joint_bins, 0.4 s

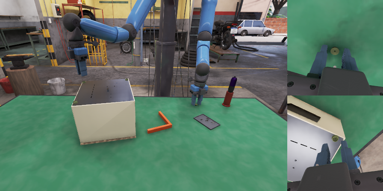R joints 64 33 73 0 -107 -1, 318 -703 253, 0 1 -100, -90 -45 0, 26. L joints -37 20 51 0 -71 30, 438 -57 17, 1 0 -100, -13 -99 0, 33. Torso joints 802. Base. Camera 1082 -667 492, -83 32 -46, 35 94 1

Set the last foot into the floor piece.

128 128 128 128 128 128 70 128 129 126 128 129 128 64 128 128 128 128
